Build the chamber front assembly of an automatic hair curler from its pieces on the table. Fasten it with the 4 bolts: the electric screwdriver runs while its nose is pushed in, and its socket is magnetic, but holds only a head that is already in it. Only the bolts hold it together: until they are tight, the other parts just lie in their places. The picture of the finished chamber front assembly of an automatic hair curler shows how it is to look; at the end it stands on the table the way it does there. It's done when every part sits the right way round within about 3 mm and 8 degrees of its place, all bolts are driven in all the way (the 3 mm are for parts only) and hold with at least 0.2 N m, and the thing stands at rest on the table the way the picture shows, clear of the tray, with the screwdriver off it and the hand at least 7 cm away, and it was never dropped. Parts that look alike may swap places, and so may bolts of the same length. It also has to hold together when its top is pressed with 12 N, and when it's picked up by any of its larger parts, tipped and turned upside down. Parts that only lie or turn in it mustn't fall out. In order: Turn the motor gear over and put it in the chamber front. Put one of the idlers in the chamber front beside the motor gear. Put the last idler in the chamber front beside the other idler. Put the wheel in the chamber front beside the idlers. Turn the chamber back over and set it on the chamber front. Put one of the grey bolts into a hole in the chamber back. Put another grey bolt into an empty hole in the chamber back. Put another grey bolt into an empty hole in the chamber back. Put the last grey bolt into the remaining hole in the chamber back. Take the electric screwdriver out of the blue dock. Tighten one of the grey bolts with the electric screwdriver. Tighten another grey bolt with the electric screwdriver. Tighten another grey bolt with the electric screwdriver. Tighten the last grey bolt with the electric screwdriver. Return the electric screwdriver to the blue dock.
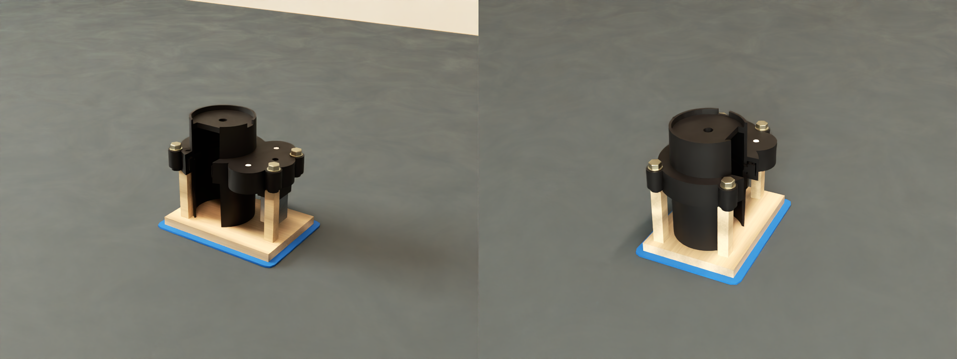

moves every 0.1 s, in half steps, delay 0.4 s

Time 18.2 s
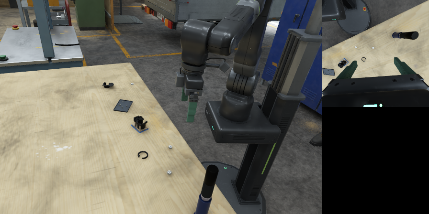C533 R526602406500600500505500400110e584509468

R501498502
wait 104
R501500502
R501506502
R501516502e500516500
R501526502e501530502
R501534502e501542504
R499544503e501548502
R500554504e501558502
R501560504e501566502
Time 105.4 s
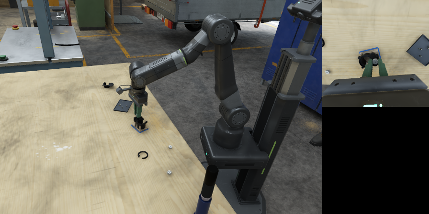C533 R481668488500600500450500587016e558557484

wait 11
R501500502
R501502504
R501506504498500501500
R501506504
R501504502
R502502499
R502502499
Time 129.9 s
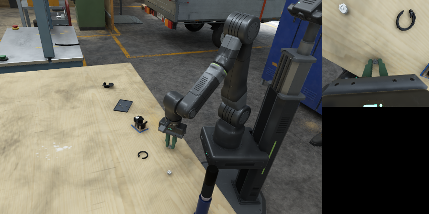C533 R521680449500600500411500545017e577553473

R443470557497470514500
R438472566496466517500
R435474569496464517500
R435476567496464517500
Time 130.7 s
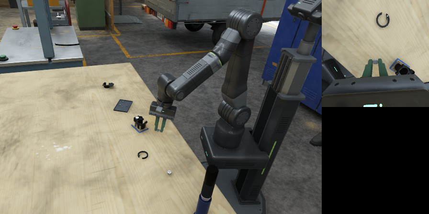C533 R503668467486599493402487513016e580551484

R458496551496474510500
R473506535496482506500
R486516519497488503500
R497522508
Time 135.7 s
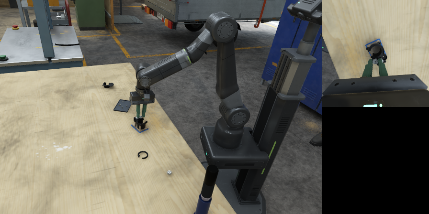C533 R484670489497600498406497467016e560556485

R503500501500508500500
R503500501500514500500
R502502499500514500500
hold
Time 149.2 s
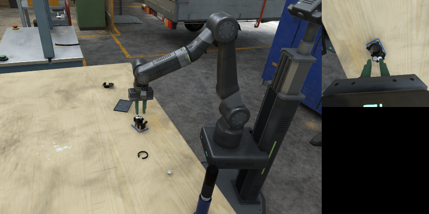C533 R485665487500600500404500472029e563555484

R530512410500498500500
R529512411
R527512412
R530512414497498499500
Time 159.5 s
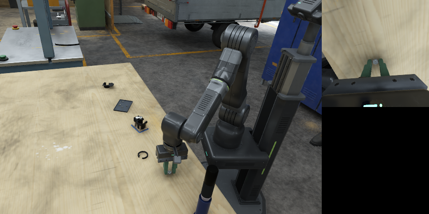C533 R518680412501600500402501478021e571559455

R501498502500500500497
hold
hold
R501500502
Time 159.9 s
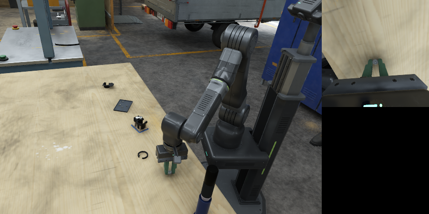C533 R518680412501600500402501478017e571559455

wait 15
R499494503500500500492
R499480507500498500492
R493468516499496498492
R480468536499488496500
R467474557498482494500
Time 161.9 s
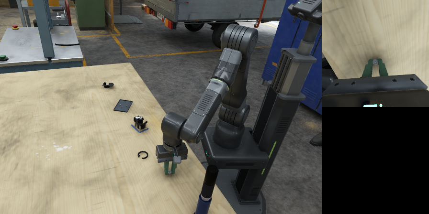C533 R518680412501600500402501478017e571559455

R462482571498478490500
R461488580500474489500
R458490584500472489500
R458488582500474489500
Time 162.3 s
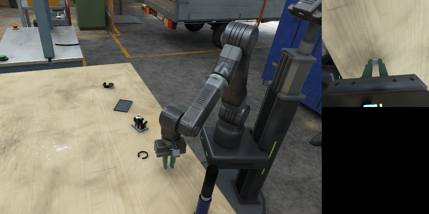C533 R515675417503600499404503472016e571557461

R458486582503474490500
R459484581503472490500
R458484582503472490500
R458482582503474490500
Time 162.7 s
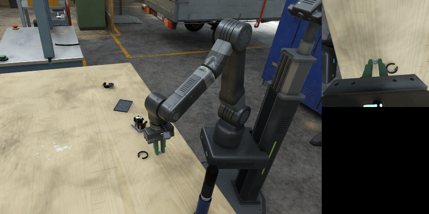C533 R506672434512599499412510454016e565557466

R459480581503474490500
R460480583504472490500
R458484582504472490500
R457486580505474491500
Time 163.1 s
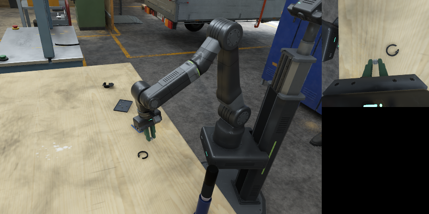C533 R496668452519598504425517437016e558559471

R461488579506474493500
R468492569506476493500
R477502550504484494500
R485514532503490497500
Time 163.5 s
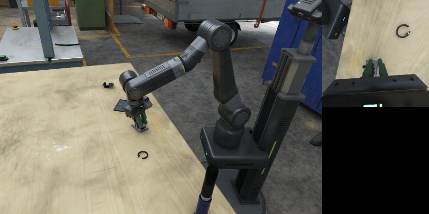C533 R486665470526596510441524423016e550562475

R494522517
R500522506
hold
hold
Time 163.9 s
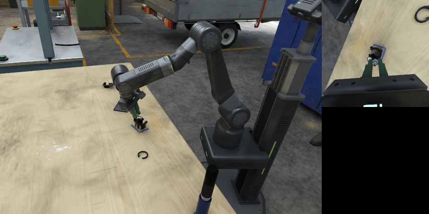C533 R480664484528594517455529416016e544565477

hold
hold
hold
hold
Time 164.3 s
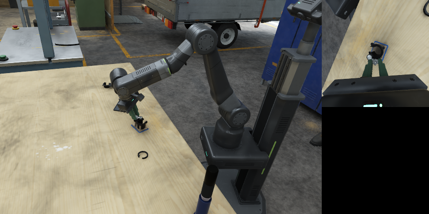C533 R479668485528594518456529415016e542566477

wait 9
R500502500500498500500
R500506500
R502506499
R502502499
hold
hold
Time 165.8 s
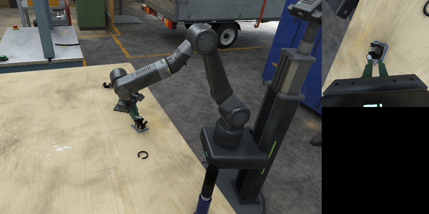C533 R479669485528594518456529415016e542566477

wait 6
R502500499501502502500
R500502500
R501502502
R501502502
hold
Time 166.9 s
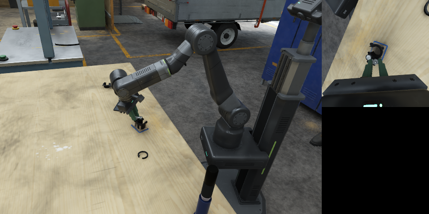C533 R479669485528594518456529415016e542566477

R500500500498500501500
R499498498497500503500
R499498498496500510500
R499498498492500516500
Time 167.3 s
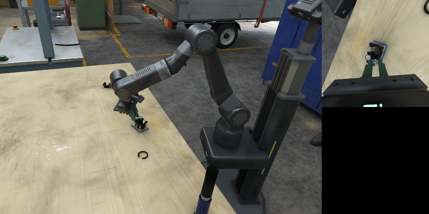C533 R479670485528594518455529415016e542566477

R500500500487500520500
R500500500485500521500
R498500501487500520500
R498500501489500520500
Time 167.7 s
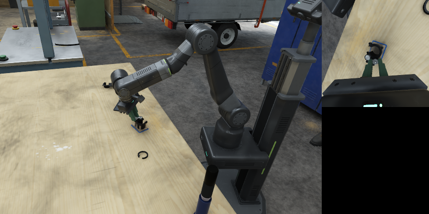C533 R478670485523596515454525415016e545564478

R498498501490496517500
R498498501492492512500
R498498501494500507500
R498500501497512503500
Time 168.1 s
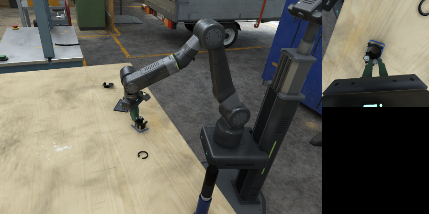C533 R479670485508600505451509413016e552560481

hold
R498500501501498502500
R501500502501494502500
R501502502
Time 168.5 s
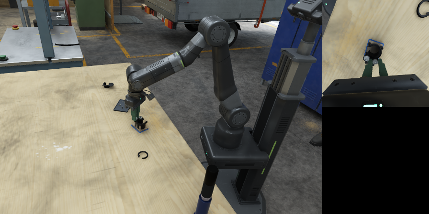C533 R479670485501600500452500412016e554559483

hold
hold
hold
hold
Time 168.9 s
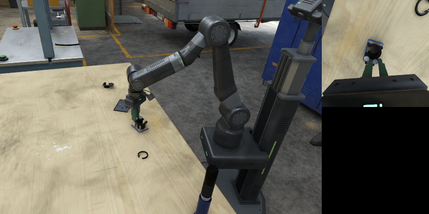C533 R479670485500600500452500412016e555559483

hold
hold
R501500502500500500514
R501500502500500500507
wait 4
R502498499
R502492499
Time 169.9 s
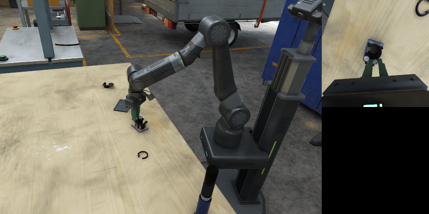C533 R479671485500600500452500412022e554559483

R503488501
hold
R503496501
R502498499500500500486
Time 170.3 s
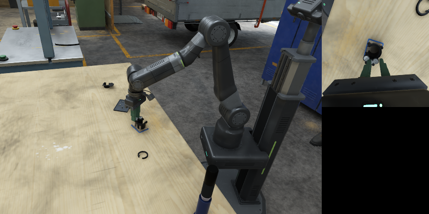C533 R478670485500600500452500412023e555559483

hold
hold
hold
hold
hold
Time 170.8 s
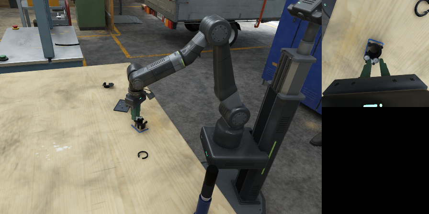C533 R479669485500600500452500412023e555558483

hold
R500500500
R500502500
R503502501
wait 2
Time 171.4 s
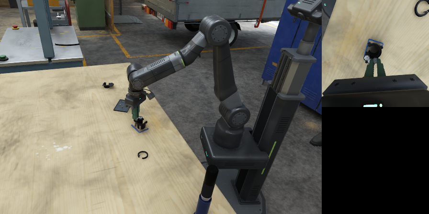C533 R479669485500600500452500412009e555558483

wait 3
R502500499
R502502499
R502504499
hold
R501502502
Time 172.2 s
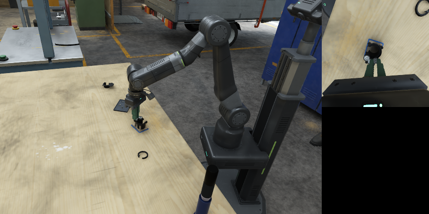C533 R479670485500600500452500412009e555559483

R501504502
hold
R502502499
hold
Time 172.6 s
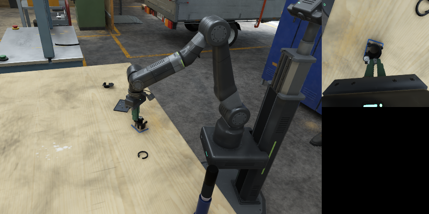C533 R479671485500600500452500412009e554559483

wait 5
R502502499500500500514
R502492499
R503476501
R503466501
R501468502
R501478502
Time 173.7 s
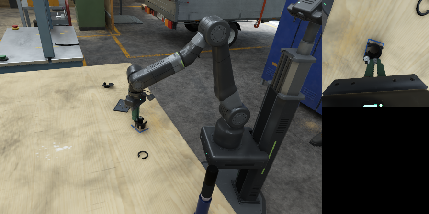C533 R479671485501600500452501412009e554559483

hold
hold
hold
hold
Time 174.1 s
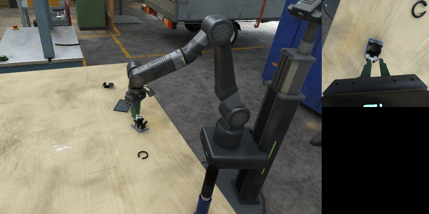C533 R479665485500600500452500412023e558557483

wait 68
R505500491500500500533
R512502476
R520506458500498500500
R525510440
R527512429500498500500
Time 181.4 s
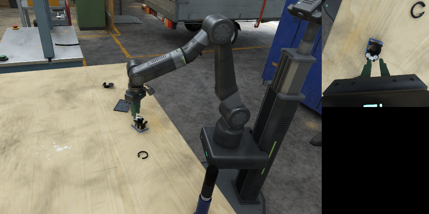C533 R479664485501600500452500412023e558557483

R529514422500496500500
R525514417
R520512416498496501500
R519512423498496501500
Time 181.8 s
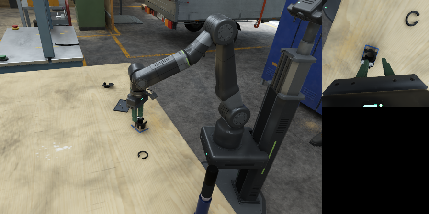C533 R483666474501600500453501412056e560557479

R519512430498496501500
R515510442
R511506459500498500500
R508504477
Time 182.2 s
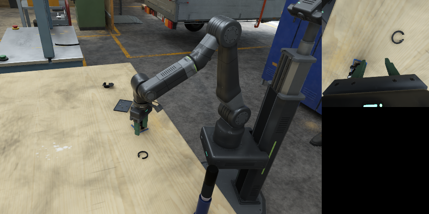C533 R488669456500600501455501411056e561557472

R505502491
hold
hold
hold
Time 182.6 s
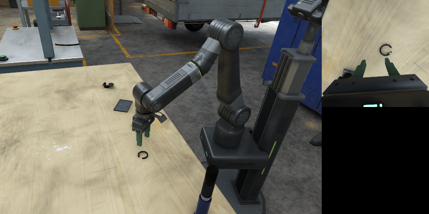C533 R491672445500600501457501410056e561558468

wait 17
R501500493
R500506474
R498510464
R499512466500502500500
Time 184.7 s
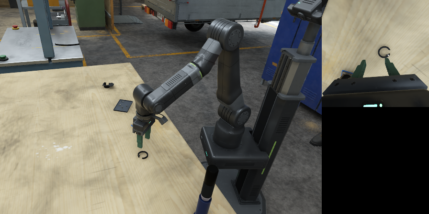C533 R491672444500600501457501410056e561558468

R501514476
R501514487
R500514496
R501512497
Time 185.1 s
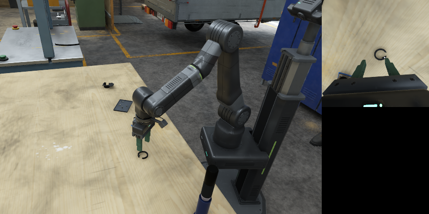C533 R491674438500600501457501410056e560560464

R502512499
R502512499
R503512501
R503512501
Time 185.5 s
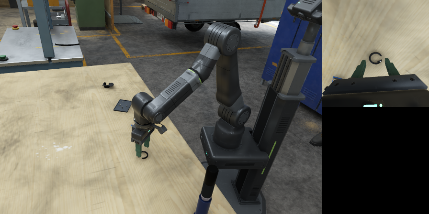C533 R490677435500600501456501410056e558561462

R503510501
hold
hold
hold
